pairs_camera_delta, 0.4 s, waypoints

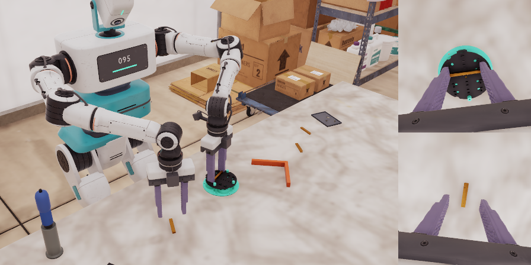R -81 231 1265, -1 86 51, 98 -10 19, 60. L 59 138 1462, 1 84 54, 54 -45 71, 60. Base. Camera 911, 1 -86 -51

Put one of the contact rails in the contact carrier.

R: position x=+0 y=+0 z=+0 | L: position x=+1 y=+1 z=+2 rotation rx=-1.3 ry=-0.5 rz=+0.8 grip=-6
